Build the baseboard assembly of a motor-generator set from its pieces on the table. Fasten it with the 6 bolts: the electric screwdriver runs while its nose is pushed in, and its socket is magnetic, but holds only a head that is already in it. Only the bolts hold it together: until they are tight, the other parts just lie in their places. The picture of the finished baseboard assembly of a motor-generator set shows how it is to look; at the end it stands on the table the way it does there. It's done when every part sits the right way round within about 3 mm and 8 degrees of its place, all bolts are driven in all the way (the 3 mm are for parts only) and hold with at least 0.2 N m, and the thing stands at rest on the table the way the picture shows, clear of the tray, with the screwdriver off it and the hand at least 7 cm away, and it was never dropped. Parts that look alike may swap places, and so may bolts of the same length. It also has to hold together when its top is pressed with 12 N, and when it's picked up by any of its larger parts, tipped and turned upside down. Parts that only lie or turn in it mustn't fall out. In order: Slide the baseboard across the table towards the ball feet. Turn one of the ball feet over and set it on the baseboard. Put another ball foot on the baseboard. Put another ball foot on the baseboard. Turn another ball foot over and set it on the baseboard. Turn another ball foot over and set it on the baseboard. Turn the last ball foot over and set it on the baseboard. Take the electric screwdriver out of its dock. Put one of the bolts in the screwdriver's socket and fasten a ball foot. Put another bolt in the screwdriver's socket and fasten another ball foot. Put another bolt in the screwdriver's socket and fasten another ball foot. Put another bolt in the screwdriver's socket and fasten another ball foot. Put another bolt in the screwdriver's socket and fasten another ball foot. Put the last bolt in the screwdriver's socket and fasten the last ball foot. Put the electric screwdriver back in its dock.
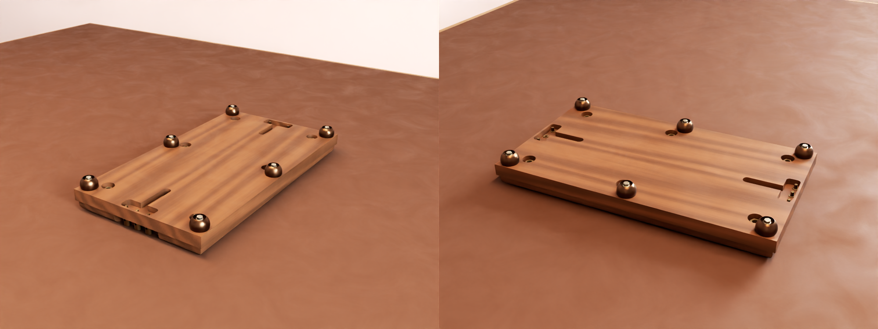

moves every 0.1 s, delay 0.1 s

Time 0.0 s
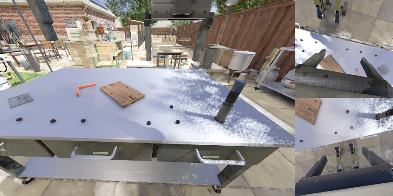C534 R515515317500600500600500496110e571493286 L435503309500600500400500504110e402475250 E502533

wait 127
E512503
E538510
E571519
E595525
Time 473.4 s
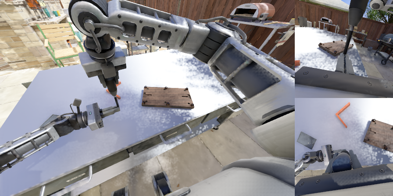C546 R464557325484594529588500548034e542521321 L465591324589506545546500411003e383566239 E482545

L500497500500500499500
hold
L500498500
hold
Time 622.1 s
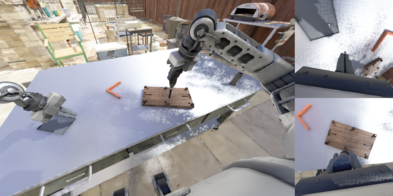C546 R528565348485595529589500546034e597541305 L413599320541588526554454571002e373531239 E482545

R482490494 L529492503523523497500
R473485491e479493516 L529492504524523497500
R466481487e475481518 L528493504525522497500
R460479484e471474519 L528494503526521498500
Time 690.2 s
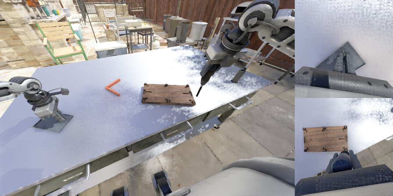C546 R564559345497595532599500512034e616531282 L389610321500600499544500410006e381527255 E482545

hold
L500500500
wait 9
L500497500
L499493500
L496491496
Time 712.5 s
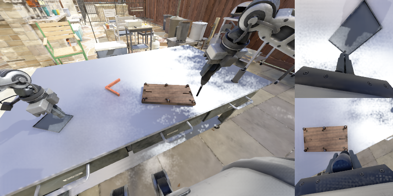C546 R564558345497595532599500512034e616531282 L397599319512599506470498595002e379521250 E482545

R499499500 L525492501512529491500
R495497499 L525492501514529492500
R489495497500499500500 L526492502516528492500
R479491495500497500500 L525491503518527494500
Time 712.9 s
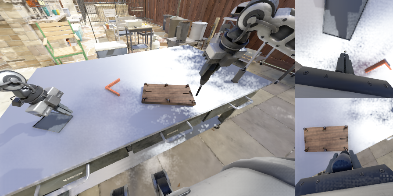C546 R563558345497595532599500512034e616531283 L408596320530594516513480597002e376524245 E482545

R469488493500496500500 L524491502520526496500
R460487492500496500500 L524492503522525497500
R455487491500495500500 L525492504523524497500
R455487491500495500500e471495532 L525492503523524497500
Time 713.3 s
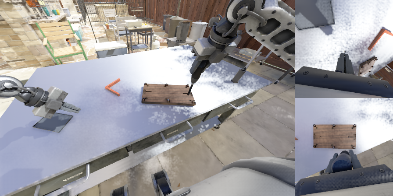C546 R545552341494595531598499519034e606533297 L421592322546583531549447570002e373530238 E482545

R455486491500495500500e472485528 L525492502523523498500
R454484490500495500500e472476524 L525493503524522499500
R453484490499495500500e471471521 L525494503525522499500e499517495
R453486490500495501500e470469517 L525495502526522499500
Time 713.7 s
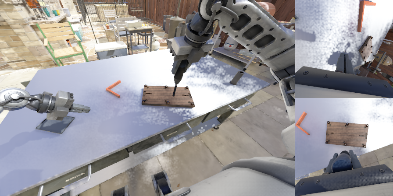C545 R525550337492595530596499527034e593527309 L432592323561569540564428526002e373537236 E482545

R453487490500495500500e467473514 L525495500526521499500e500522497
R453486490500495500500 L525492500526521500500
R453489489500495501500e462480513 L524494500527520500500
R453493490500495501500e464479509 L523497500528518500500
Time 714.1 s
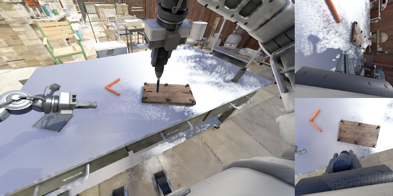C546 R504541333490595529594499534034e577513315 L443585323575551542564427476002e373542235 E482545

R454495491500495500500 L523497499529517500500
R454496491500494500500 L523497499530515500500
R454496492501494501500 L522498501531512501500
R453496491501495501500 L523498501532509501500
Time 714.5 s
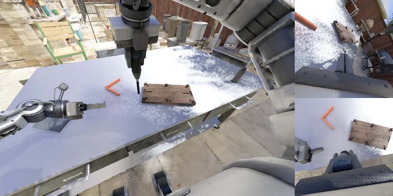C546 R483539329488595529591499541034e559508318 L453585323584532543554449433002e377555235 E482545

R453498491500495501500 L523497501532507501500
R459503492500496500500 L522498501532506501500
R469509493501497500500 L520498501530505501500
R482511496501498501500 L515499501523502501500
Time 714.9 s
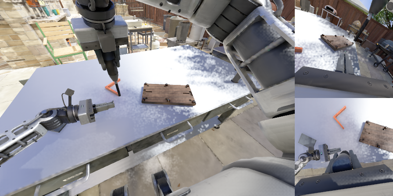C546 R465541326486595528588499547034e542507318 L463584324588511545546487412002e384570234 E482545

R494510498500499501500 L510499500515501501500
R500506499 L505499500508501501500
hold
R500499500
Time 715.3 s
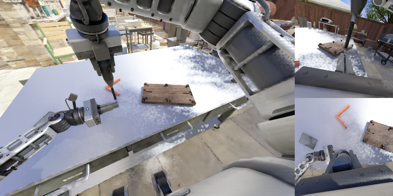C546 R464544325485595528588500547034e541508318 L466583324589506545545500411002e387574233 E482545

hold
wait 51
R500500499
R501503499
R501504499
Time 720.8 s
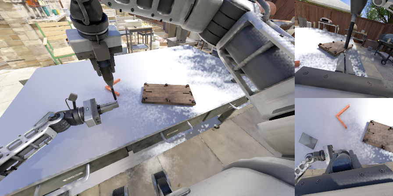C546 R464545325485595528588500547034e542509318 L466583324589506545545500411002e387574234 E482545

R501503499
R501502499
hold
hold
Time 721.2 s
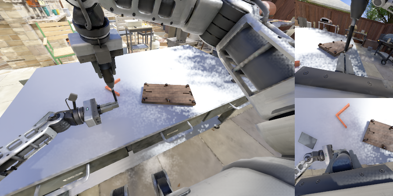C546 R464546325485595528588500547034e542509319 L466583324589506545545500411002e386574234 E482545

hold
hold
hold
R500499500
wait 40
R500500500
R501502500
R501503500
R501503500
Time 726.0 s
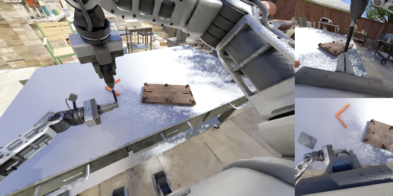C546 R464547325485595528588500547034e542510319 L466584324589506545545500411002e386574234 E482545

R501504499 L500498500
R500505499 L500497500500500499507
R500506498
R499506498 L501498500501500499507
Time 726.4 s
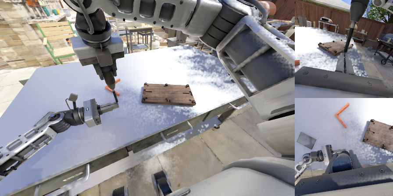C546 R464548325486595529588499547034e542510319 L466584324589506545546499411002e386574233 E482545

R500505499
R500504499
R500504499 L500497501
R500504499
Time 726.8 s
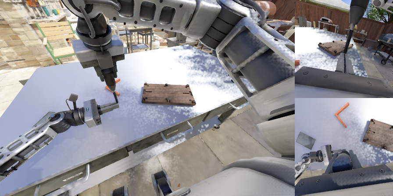C546 R464549325485595529588499547034e543511319 L466584324589506545545500411002e386574233 E482545

R500505499
R499505499
hold
hold
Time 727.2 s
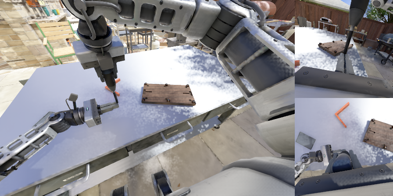C546 R464550325485595529588499547034e543511319 L466584324589506545545500411003e387574234 E482545

hold
hold
hold
L500498500
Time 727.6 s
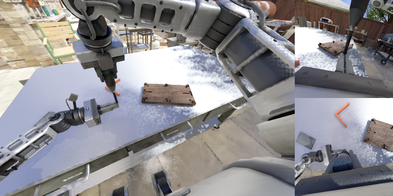C546 R464550325485595529588500547034e543511319 L466584324589506545545500411003e387574234 E482545

hold
hold
hold
hold
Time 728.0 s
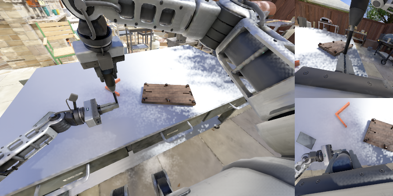C546 R464550325484594529588500548034e543511319 L466584324589506545545500411003e387574234 E482545

R501503500499500499500 L500498500500499500500
hold
L500497500
R500504499
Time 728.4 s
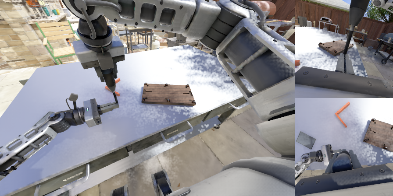C546 R464550325485595529588500548034e543511319 L466584324589507545546500411003e386574234 E482545

hold
hold
hold
hold
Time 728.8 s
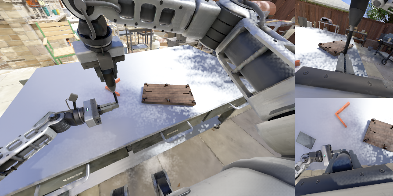C546 R464550325485595529588499548034e543511319 L466584324589507546546500411003e386574233 E482545

hold
hold
hold
hold
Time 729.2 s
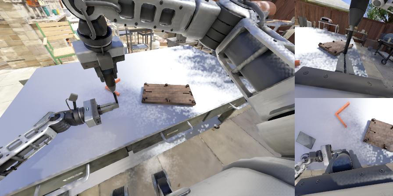C546 R464550325485595529588500548034e543511319 L466584324589506545546500411003e386574233 E482545

hold
hold
hold
hold
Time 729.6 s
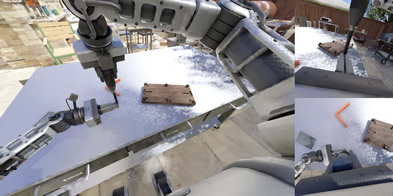C546 R464550325485595528588500548034e543511319 L466584324589507545546500411002e386574234 E482545

hold
R500501499
R500497500
R500497499 L500498500501500499514
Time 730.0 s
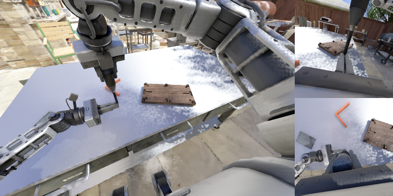C546 R464549325485595528588500548034e543511319 L466583324589507546546500411003e386574234 E482545

R500499499 L500499500500500499511
L500500500
R500499500
R500496500
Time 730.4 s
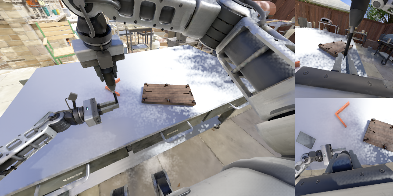C546 R464549325485595528588499548034e542511319 L466583324589506546546500411014e386574234 E482545

R500491500
R500484501
R501476501
R508478507 L500500502
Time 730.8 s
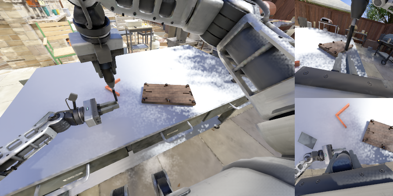C546 R464545325485595528588499548034e542509319 L466583324589506546546500411014e386574234 E482545

R518489517 L500500507500500501500
R526503526e527504503 L500500516499501503500
R529511529500499500500 L498499526498501505500
R530516528 L497498534497501507500
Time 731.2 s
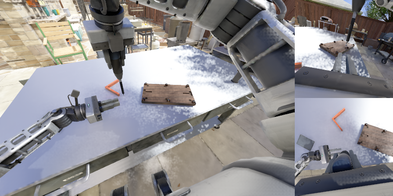C546 R475543335485595528588500548034e553509319 L465583331589510545545500411014e388572240 E482545

R529519527 L498500539496502508500
R528522525 L502502542496502509500
R527524524 L507504543496502510500
R522524520 L516507538495502510500
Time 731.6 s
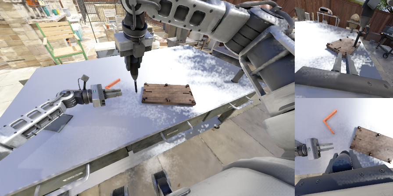C546 R487553346485595528587500548034e565516319 L467584349588524540542501409014e395565259 E482545

R516524515 L526512532495502510500
R509520509500499500500 L533516523496501510500
R504514504 L537518514496501509500
R501507501 L538519508497501508500
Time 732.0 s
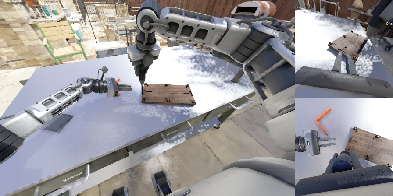C546 R492562351485595528587500549034e570522319 L480590359585539535539500408014e408561273 E482545

L539518507497501507500
L532517506497501506500
L521518504498501504500
L510517502
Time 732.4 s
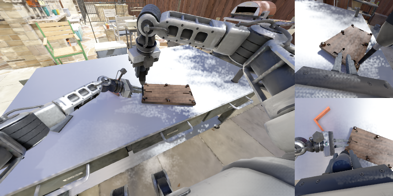C546 R492563351485595528587500549034e570522319 L494598362582548532537499407014e420560279 E482545

L504512501500500501500
L501507501
hold
R500500500
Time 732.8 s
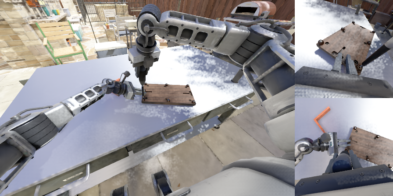C545 R492563351485595528587500549034e570522319 L495601363581548532537500407014e423561280 E482545

hold
hold
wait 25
R502500499
R502501498
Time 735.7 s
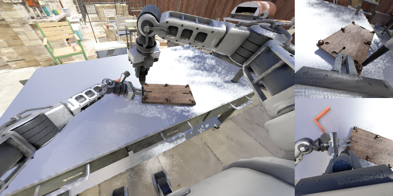C545 R492563351485595528587500549034e570522319 L495601363582548532537500407014e423561280 E482545

R502503498
R501505498
R501505499
R502505500
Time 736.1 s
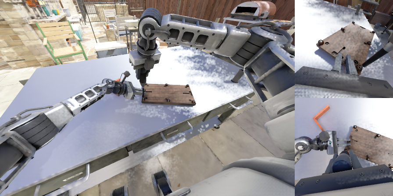C545 R493565350485595528587500549034e571523319 L495601363582548532537500407014e423561280 E482545

R501504500
R500499500 L500500500500500500500
hold
hold
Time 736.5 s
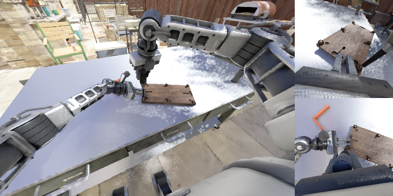C546 R493565350485595528587500549034e571523319 L495601363582548532537500407014e423561280 E482545

hold
hold
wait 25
R500500501
hold
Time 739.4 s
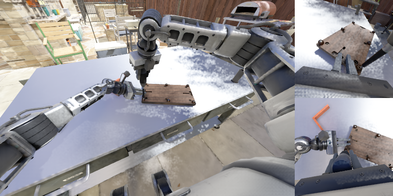C546 R493565350485595528587500549034e571523319 L495601363582548532537500407014e423561280 E482545

R500501501
R500500501
hold
R499500502
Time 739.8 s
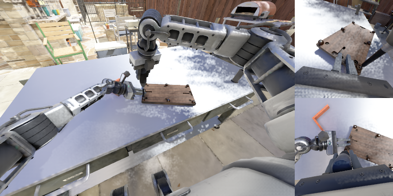C545 R493565350485595527587500549034e571523319 L495601363581548532537500407014e423561280 E482545

hold
hold
R499500499
hold
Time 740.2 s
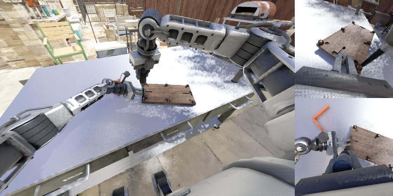C545 R493565351485595527587500549034e570523319 L495601363581548532537500407014e423561280 E482545

R500499499
R501499499
R502500500
hold
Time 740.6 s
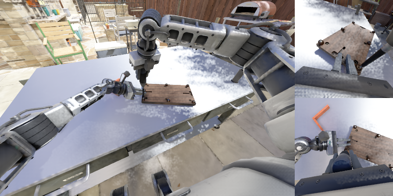C546 R493565350485595528587500549034e571523319 L495601363582548532537500407014e423561280 E482545

R501499502
hold
R499500502
R498500501
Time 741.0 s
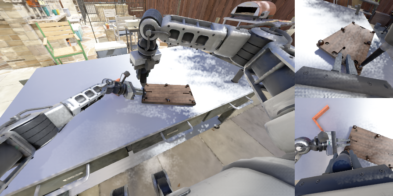C546 R493565351485595528587500549034e571523319 L495601363582548532537500407014e423561280 E482545

R498500499
R498500498
R499500498
hold
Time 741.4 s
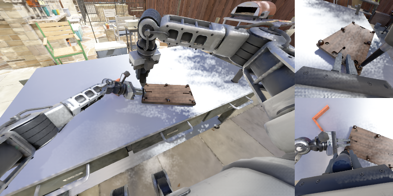C546 R492565350485595528587499549034e570523319 L495601363581548532537500407014e423561280 E482545

R501499500
hold
R501500501
hold
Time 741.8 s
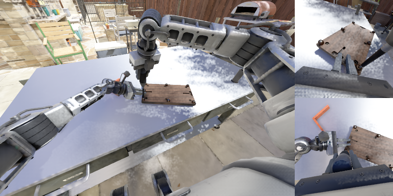C546 R493565350485595528587500549034e571523319 L495601363582548532537500407014e423561280 E482545

hold
hold
hold
Re497517502
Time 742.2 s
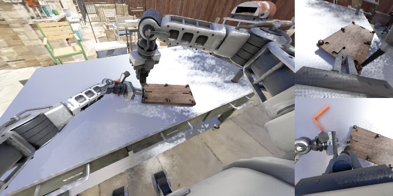C546 R493565351485595527587500549034e571523319 L495601363581548532537500407014e423561280 E482545

hold
hold
hold
R500498499
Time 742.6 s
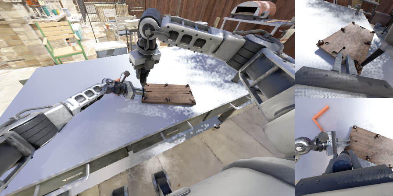C546 R493565351485595528587500549034e570527320 L495601363581548532537500407014e422561280 E482545

R500496499
R500493500
R500490501
R500492500
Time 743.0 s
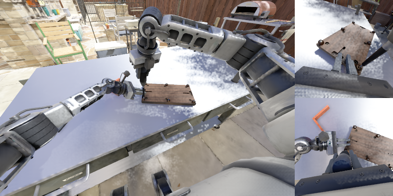C546 R493564350485595528587500549034e570527320 L495601363582548532537500407014e422561280 E482545

R500496500
hold
hold
hold
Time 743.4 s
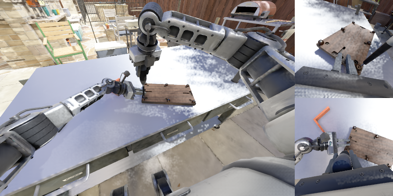C546 R493562351485595528587500549034e570526320 L495601363582548532537500407014e422561280 E482545

hold
hold
hold
hold
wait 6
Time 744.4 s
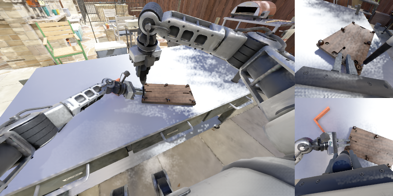C546 R493562351485595528587500549034e570526320 L495601363582548532537500407014e422561280 E482545

hold
hold
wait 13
R500501499
R500503499
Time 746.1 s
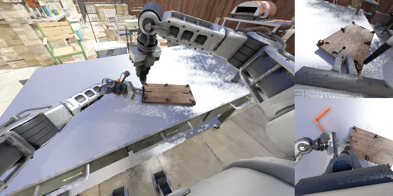C546 R493562351485595528587500549034e570526320 L495601363582548532537500407014e422561280 E482545

R500504500
R499503500
R499504500
R500505500
